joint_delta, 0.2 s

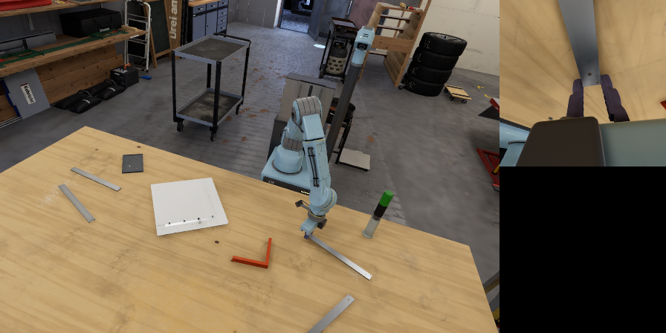R joints -7 41 24 112 -39 39 -30, 494 197 782, 0 0 -100, 94 -35 0, 24. Torso joints 429. Base. Camera 1409 123 1691, -79 -19 -58, -32 94 12

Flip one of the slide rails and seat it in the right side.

R514466524488513552463490
